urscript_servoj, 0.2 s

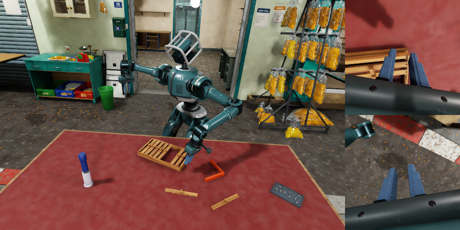R joints 102 58 -80 112 -76 106 -25, 400 -250 1035, 0 0 -100, 99 -13 0, 20. L joints 86 83 -100 89 -82 63 100, 443 493 836, 21 -15 -96, 97 15 19, 24. Torso joints 339. Base. Camera 1135 1116 1625, -59 -66 -47, -75 66 3
servoj([1.7818, 1.0068, -1.3977, 1.9603, -1.3251, 1.8484, -0.4418]) # right
rq_move(209) # right
servoj([1.4984, 1.4506, -1.7369, 1.5499, -1.4249, 1.1034, 1.7517]) # left
rq_move(200) # left
set_torso([0.339])
set_base([0.000, 0.000, 0.0000])

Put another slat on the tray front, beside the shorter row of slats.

servoj([1.4947, 1.4455, -1.7229, 1.4649, -1.5394, 1.1469, 1.6490]) # left
set_base([0.000, 0.000, 0.0003])
